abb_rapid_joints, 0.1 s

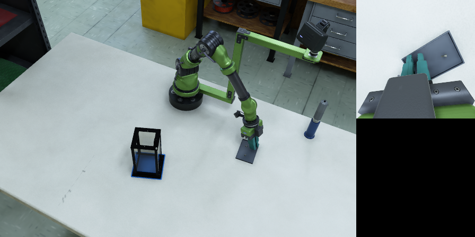R joints -49 31 26 120 -50 20 33, 131 404 19, 9 30 -95, 96 -29 0, 11. Camera 1149 536 1326, -58 -29 -76, -46 89 1
MoveAbsJ [-49.2,30.9,26.5,120.3,-49.7,20.4,32.6], vmax, fine, tool0;
g_MoveTo 11.0;

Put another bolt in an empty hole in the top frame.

MoveAbsJ [-49.3,31.1,26.3,120.3,-49.8,20.3,32.8], vmax, fine, tool0;
g_MoveTo 8.0;
